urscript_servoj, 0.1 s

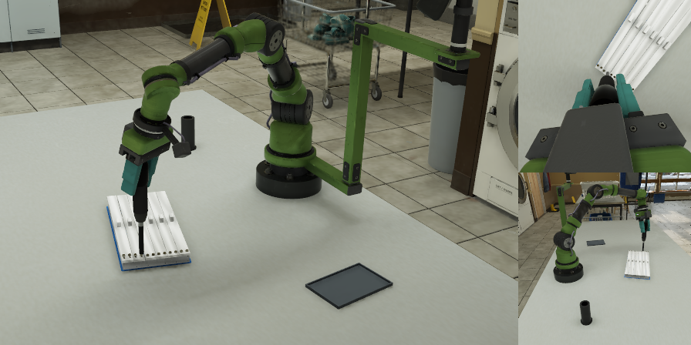R joints -40 40 -19 64 -31 90 60, 489 208 947, 15 -25 -96, -86 -50 -1, 36. Camera 950 1445 1538, -47 -79 -40, -87 50 3
servoj([-0.7065, 0.7058, -0.3348, 1.1111, -0.5475, 1.5768, 1.0451])
rq_move(157)

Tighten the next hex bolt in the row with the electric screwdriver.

servoj([-0.7053, 0.7128, -0.3336, 1.1117, -0.5476, 1.5805, 1.0414])
rq_move(255)
